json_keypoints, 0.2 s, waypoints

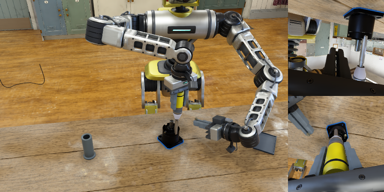R 402 -43 964, -2 0 -100, 50 -86 -1, 34. L 387 43 860, -70 -66 -28, 65 -75 13, 4. Base. Camera 1177 -194 1535, -82 3 -57, 3 100 0
{"right": {"points": [403.4, -42.9, 1083.5, 387.9, -19.7, 963.7, 415.3, -66.7, 963.4]}, "left": {"points": [470.8, 121.7, 893.7, 394.7, 33.8, 861.6, 379.1, 51.6, 858.5]}, "base": [0.0, 0.0, 0.000]}

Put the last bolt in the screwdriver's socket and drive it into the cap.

{"right": {"points": [403.2, -42.7, 1078.4, 390.3, -23.9, 958.5, 412.7, -62.3, 958.3]}, "left": {"points": [458.6, 103.2, 885.8, 381.4, 14.3, 860.3, 367.5, 28.8, 859.9]}}
